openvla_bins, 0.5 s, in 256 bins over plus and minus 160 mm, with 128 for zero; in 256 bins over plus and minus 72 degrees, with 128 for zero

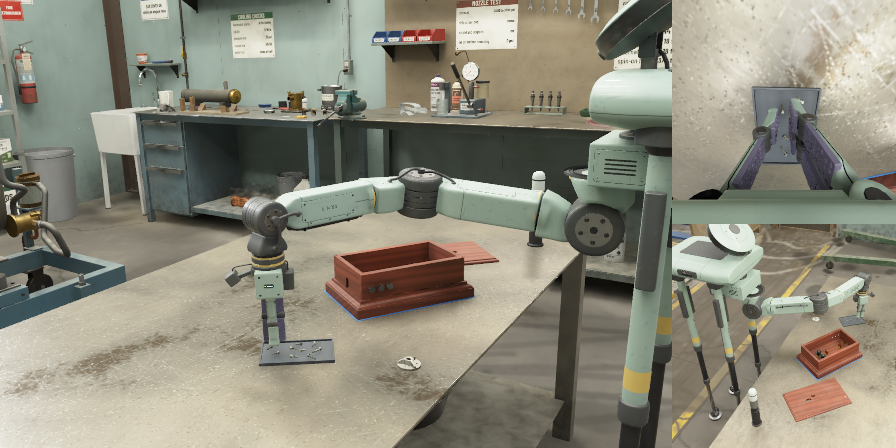R -123 221 1283, 5 96 27, -6 -27 96, 12. Base. Camera 1359, -3 -96 -27

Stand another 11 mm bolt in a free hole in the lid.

127 139 129 128 127 128 26 128 128 128
